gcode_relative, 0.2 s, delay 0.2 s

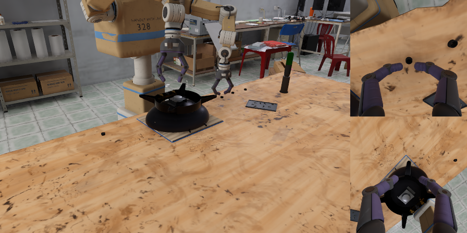R 465 -248 237, 12 -19 -97, -83 -56 0, 46, tips 0 -31 146, 0 31 147. L 396 226 19, 0 1 -100, 42 91 0, 22, tips 0 19 130, 0 -19 131. Base. Camera 1138 -950 542, -61 66 -43, 73 68 0

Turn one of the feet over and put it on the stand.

T1 G91 G1 X0.0 Y0.0 Z0.0 A0.0 B0.0 C0.0 S45.9
T2 G91 G1 X-0.3 Y0.0 Z-2.7 A0.0 B0.0 C0.0 S22.3
